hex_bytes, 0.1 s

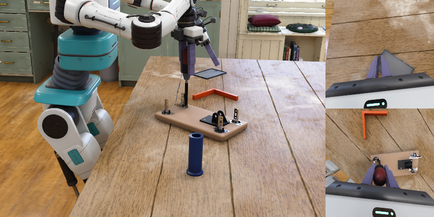R 94 453 1533, 6 100 3, 56 -1 -83, 33. L 269 573 2086, 50 87 -3, -4 -1 -100, 11. Base. Camera 619, 0 36 93, 100 -1 0

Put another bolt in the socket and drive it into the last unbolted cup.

7FA80A807800800800FFF800800800800800800EAC800800800
